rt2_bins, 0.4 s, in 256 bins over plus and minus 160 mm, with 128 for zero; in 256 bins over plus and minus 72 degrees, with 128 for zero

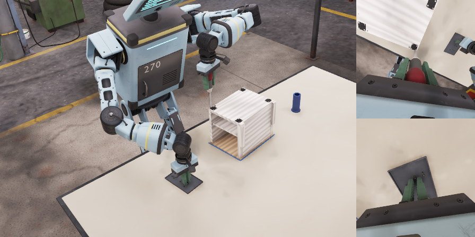R 542 -212 18, 0 0 -100, 1 -100 0, 9. L 402 56 334, -2 0 -100, 27 -96 -1, 36. Base. Camera 1652 -917 1272, -69 44 -57, 59 80 -10

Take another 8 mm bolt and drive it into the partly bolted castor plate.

0 129 128 125 128 128 128 233 128 128 125 128 128 128 195 128 128 128
